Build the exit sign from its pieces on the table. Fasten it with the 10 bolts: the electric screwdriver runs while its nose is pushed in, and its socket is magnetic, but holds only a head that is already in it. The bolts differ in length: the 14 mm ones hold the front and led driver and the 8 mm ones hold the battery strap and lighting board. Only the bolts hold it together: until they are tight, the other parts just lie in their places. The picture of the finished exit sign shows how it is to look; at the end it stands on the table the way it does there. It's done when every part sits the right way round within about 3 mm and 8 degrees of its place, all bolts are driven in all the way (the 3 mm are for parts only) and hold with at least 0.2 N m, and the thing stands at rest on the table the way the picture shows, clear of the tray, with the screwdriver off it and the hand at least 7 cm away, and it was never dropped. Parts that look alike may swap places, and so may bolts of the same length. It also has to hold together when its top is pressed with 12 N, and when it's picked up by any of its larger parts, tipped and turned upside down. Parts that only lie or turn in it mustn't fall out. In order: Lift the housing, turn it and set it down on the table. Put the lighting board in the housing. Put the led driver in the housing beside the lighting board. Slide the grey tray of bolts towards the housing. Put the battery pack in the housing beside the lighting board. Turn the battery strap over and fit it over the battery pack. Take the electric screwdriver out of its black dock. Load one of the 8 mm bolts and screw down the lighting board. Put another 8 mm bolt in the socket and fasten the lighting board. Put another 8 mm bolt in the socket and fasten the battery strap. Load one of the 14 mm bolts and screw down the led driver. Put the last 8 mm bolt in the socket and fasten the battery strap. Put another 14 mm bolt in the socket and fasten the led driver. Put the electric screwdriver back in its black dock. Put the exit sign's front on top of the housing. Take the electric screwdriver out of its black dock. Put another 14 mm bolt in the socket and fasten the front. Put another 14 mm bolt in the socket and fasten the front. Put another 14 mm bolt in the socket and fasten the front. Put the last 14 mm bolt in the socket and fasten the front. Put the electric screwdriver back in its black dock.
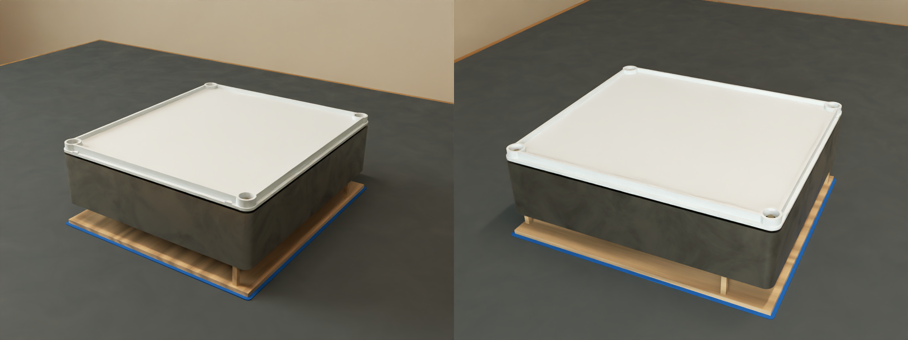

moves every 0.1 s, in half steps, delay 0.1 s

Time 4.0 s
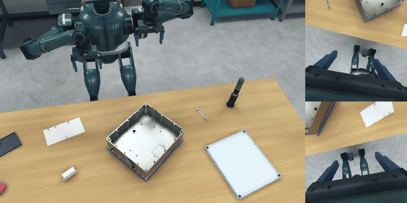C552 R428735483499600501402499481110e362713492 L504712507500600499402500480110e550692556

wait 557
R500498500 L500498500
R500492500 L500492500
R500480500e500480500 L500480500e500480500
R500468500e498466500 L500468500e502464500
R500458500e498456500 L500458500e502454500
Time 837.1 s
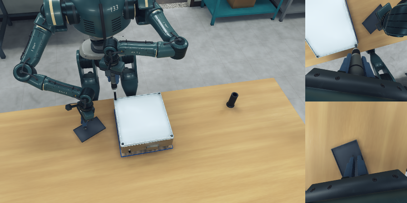C552 R418797441478597487448500585010e360724463 L460742469499600499405499531030e535693479

hold
L500508500
hold
hold
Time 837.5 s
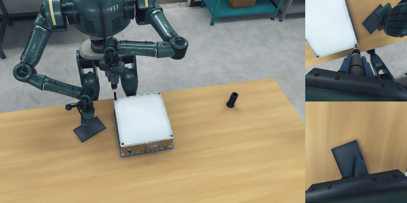C552 R418797441478597487448500585010e360724463 L460742469499600499405499531030e535693479

L500508500
hold
hold
hold
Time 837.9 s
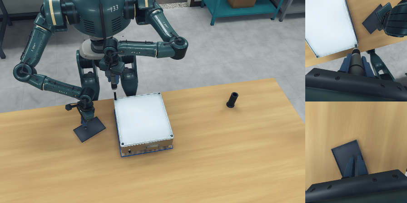C552 R418797441478597487448500585010e360724463 L460742469499600499405499531030e535693479

L500508500
hold
hold
hold
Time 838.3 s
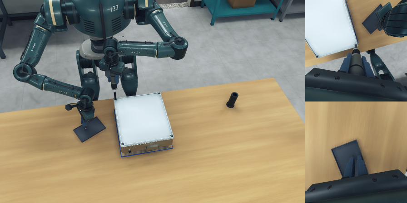C552 R418797441478597487448500585010e360724463 L460742469499600499405499531030e535693479

hold
hold
hold
hold
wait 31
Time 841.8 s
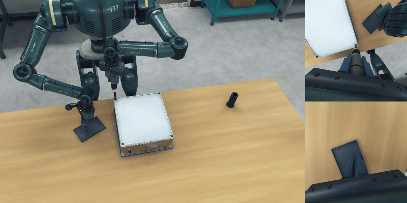C552 R418797441478597487448500585010e360724463 L460742469499600499405499531030e535693479

hold
hold
hold
hold
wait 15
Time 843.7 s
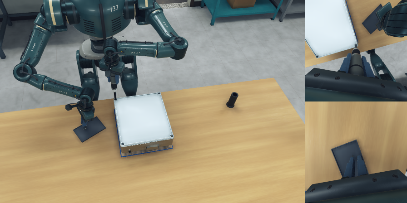C552 R418797441478597487448500585010e360724463 L460742469499600499405499531030e535693479

hold
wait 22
R498502500500500502500 L502502500
R498508500498502504500 L502490502
R498514502495504508503 L502470498
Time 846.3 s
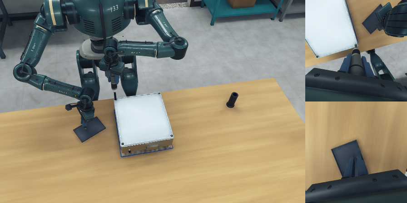C552 R418797441478597487448499585010e360724463 L460742469499600499405499531030e535693479

R496518502493504509503 L505446488
R496518502493504511496 L513436467
R498518502495504508500 L526460438498500500500
R500516500498502504500 L538484415
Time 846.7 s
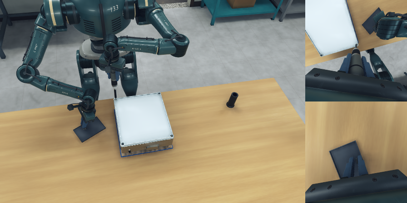C552 R417800441472595484450500587013e363726463 L461734467499600500405499531030e536688479

R500512498 L543494404
R500508500 L541494405
L536494415498502500500
L529494428
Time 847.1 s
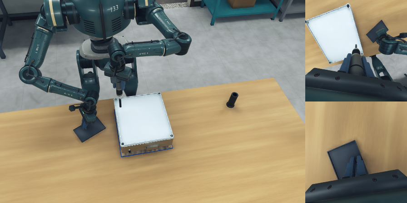C552 R417803441469594483451500587007e364728464 L470731447499600500405499531030e538687480

L521494446
L511496465498500498500
hold
L500498496
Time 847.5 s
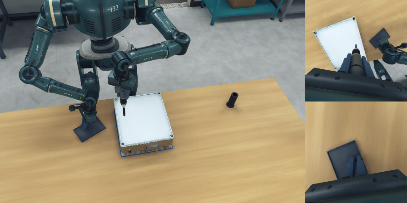C552 R417803441469594483451500587007e364728464 L475730436499600499405499532030e536686479

hold
hold
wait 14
R500502500500500502493
hold
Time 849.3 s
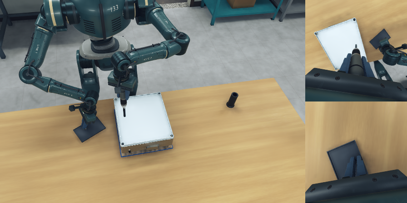C552 R417803441469594483451500587007e364728464 L475730434500600498405500532030e536686478

R500502500500500500500
hold
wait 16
R498496500
R498482500
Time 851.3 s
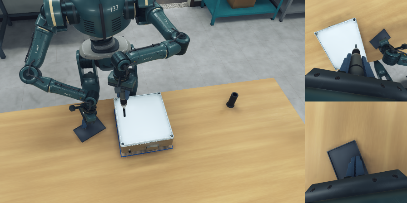C552 R417803441469594483451500587002e365728463 L475730435500600498405500532030e536686478

R502464498498502496500
R510454497498506482500
R521454492497512466500e453478506
R534464485497518445500
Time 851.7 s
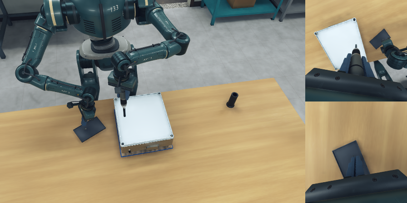C552 R418795441477596483454505589002e361726463 L475730434500600498405500532030e536686478

R544472480497524429500 L496498500
R546474480499526424500 L482498496500504500500e489492493
R548472480503524422500e434494544 L467498491500508500500
R548472480509522421500 L449498485500514500500
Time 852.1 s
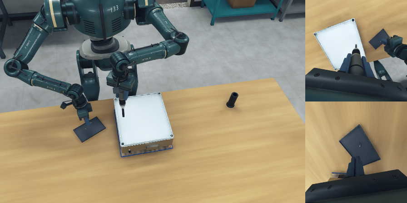C552 R426790437516597482474522594002e347724470 L473730434500600498406500533030e535685478

R546468480513520421500 L434496480500516500500
R544468482519518421500 L422500479500518500500
R542464480521518424500e485520535 L416498476498520500500
R536466479522514432500e500540538 L418498478498520500500
